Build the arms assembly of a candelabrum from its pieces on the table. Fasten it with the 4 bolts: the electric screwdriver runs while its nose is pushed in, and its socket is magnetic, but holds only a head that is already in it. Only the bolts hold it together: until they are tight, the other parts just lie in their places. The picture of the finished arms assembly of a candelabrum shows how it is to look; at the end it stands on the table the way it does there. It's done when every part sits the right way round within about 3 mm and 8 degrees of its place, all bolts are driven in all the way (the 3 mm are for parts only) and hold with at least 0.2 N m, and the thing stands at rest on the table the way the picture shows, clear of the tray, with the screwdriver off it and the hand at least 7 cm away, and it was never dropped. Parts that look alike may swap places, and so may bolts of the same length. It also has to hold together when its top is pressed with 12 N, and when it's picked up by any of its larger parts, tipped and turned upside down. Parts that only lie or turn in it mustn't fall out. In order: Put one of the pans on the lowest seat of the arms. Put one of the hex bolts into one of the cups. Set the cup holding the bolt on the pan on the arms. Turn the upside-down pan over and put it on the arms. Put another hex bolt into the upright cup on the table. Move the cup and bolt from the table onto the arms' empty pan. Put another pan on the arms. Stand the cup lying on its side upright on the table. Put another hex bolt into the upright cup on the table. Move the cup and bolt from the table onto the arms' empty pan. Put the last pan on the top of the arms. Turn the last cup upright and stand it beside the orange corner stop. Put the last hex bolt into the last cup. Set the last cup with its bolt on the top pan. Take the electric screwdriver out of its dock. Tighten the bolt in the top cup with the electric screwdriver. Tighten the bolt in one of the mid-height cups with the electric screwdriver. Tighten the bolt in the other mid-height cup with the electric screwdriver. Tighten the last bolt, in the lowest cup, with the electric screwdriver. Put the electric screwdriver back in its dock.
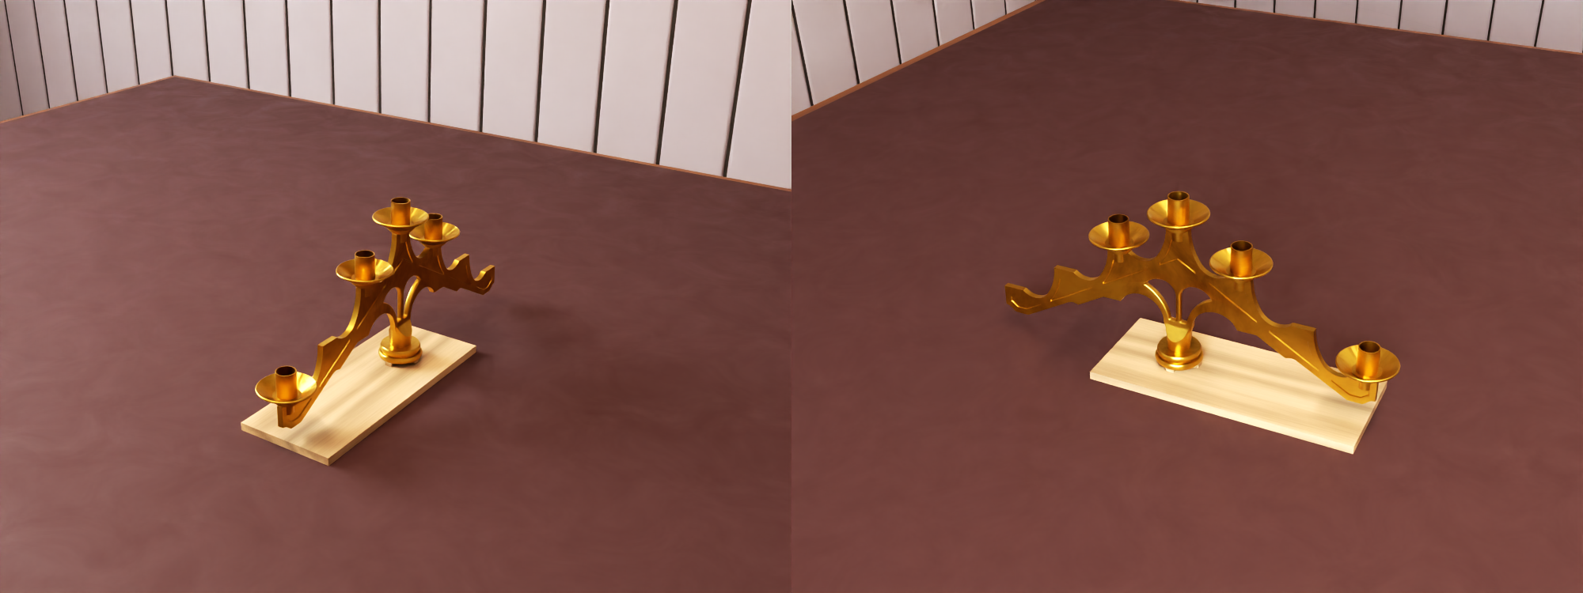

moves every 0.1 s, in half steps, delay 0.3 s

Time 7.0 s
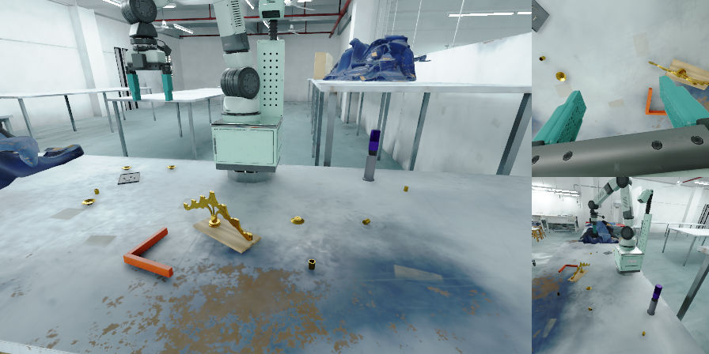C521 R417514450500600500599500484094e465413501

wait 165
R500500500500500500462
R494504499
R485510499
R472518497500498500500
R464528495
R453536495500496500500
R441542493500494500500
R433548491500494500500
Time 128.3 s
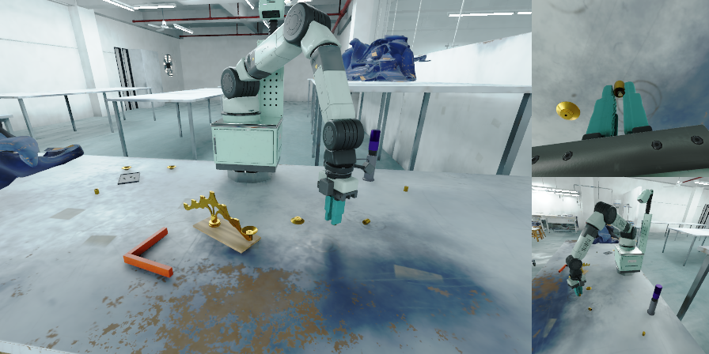C521 R549589401500600500549500413014e531467449

R500512500
R498510499
hold
hold
hold
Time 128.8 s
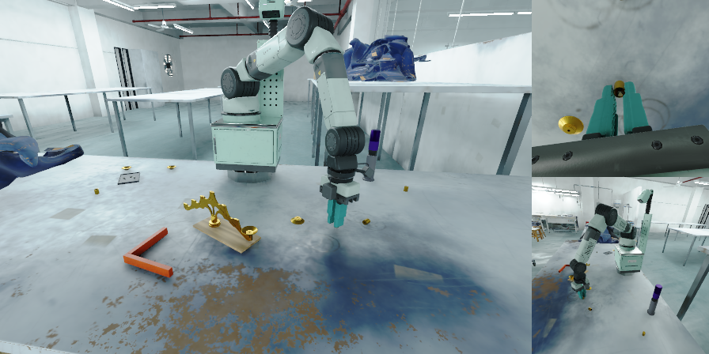C521 R550594403500600500552500414014e532469448

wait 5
R500502500
R500504500
R500504500
R500502500
R500502500
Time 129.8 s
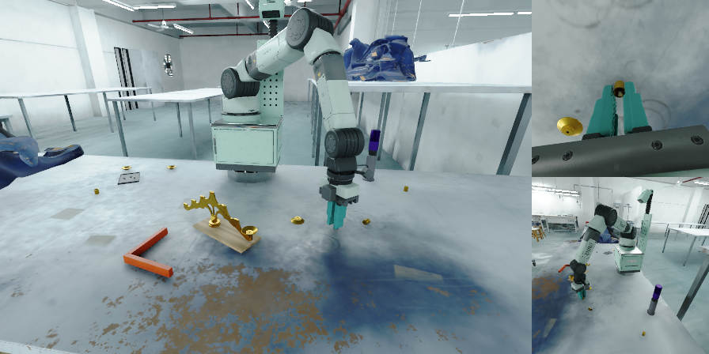C521 R550594403500600500552500414014e532470448

R500504500
hold
R500502500
R500502500
hold
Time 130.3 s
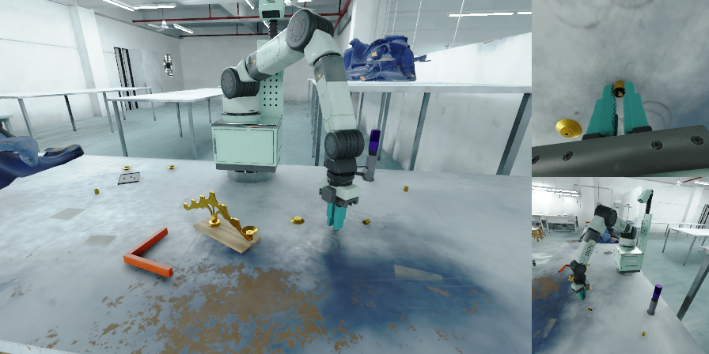C521 R550595403500600500552500414014e532470448

R500502500
hold
R500502500
R500500500
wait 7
R500500500500500500512
hold
hold
hold
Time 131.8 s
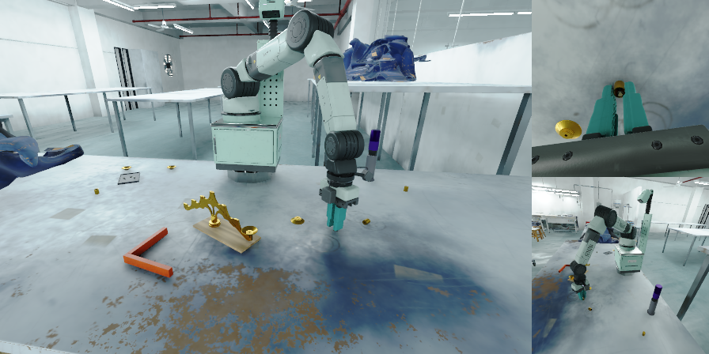C521 R550596403500600500552500414014e532471448

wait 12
R500494500
R499482502
R499474502499500502500
R500470500496500507500
R500476500494500513500
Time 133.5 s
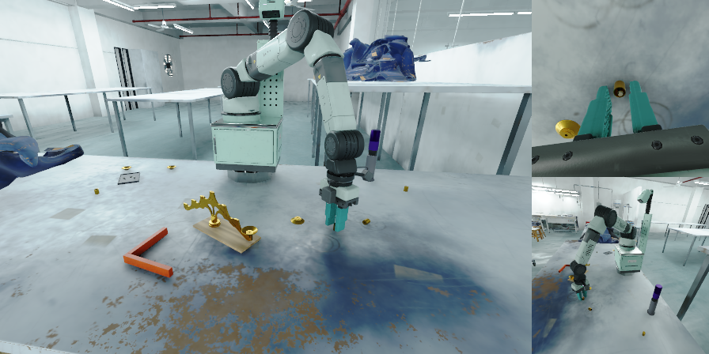C521 R550595403500600500552500414026e532469448

R500482500488500519500
R501486503486500524500
R504488504484500528500
R506488505481500529500
R508490506480500530500
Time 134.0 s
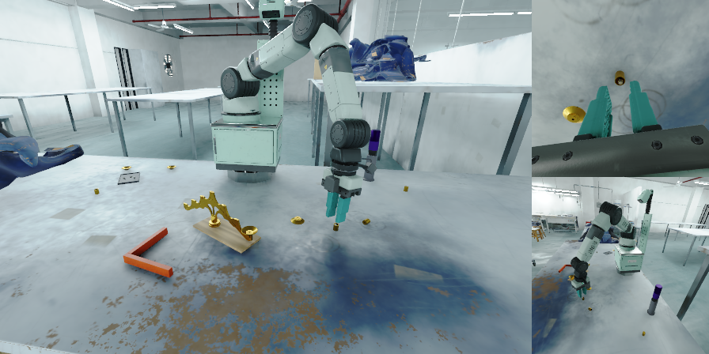C521 R550588403489599493552500414026e541467458

R511492505482500531500
R513494506481500533500
R513494506480500530500
R513496506481500529500
R511500505485500526500
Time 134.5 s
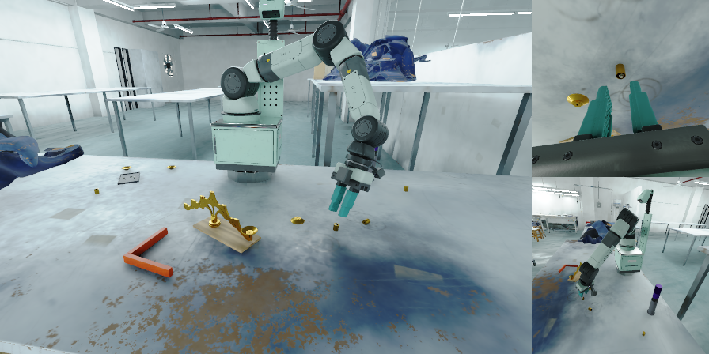C521 R552585405462590478551500414026e558478477

R511504505487500522500
R507508504488500519500
R504510502490500515500
R500510500495500511500
R502512501
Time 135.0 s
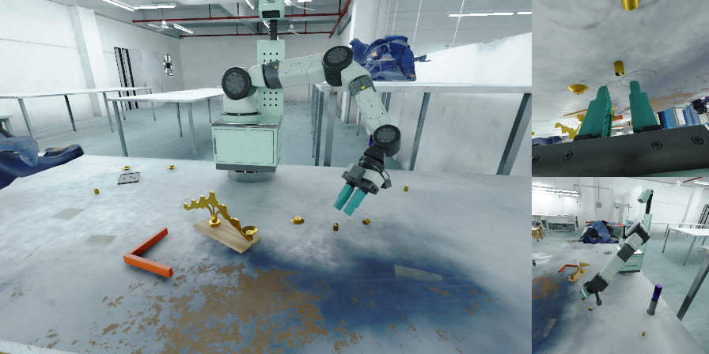C521 R555585406442573465551500414026e565494487

R500510500
R500508500
R500506500
hold
hold
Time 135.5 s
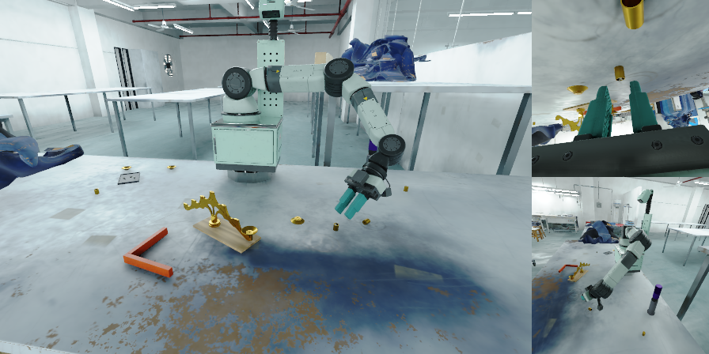C521 R555588406437568463551500414026e566499488

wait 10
R498502499
R493508496
R487514491
R483520489
R483524489500498500500
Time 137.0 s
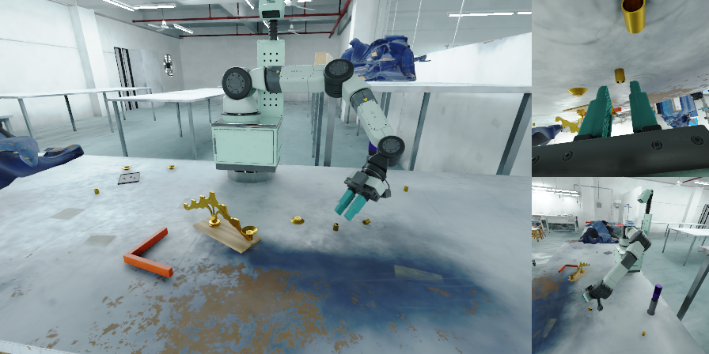C521 R555589406437568463551500414026e566499488

R490520493
R496514498
R500510500
R500508500
hold
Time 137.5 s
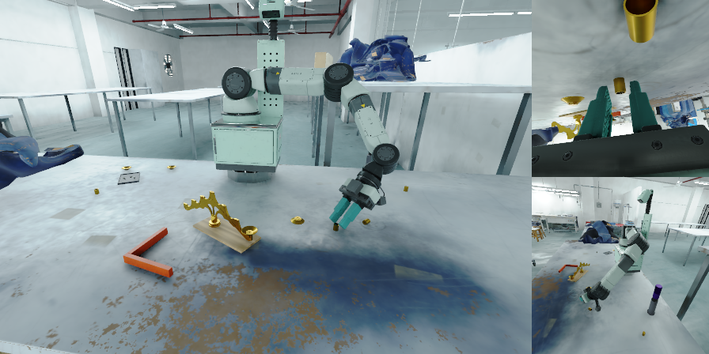C521 R551594404438568462552500415026e565503486

R500500500500500500497
hold
hold
R500500500500500500497
hold
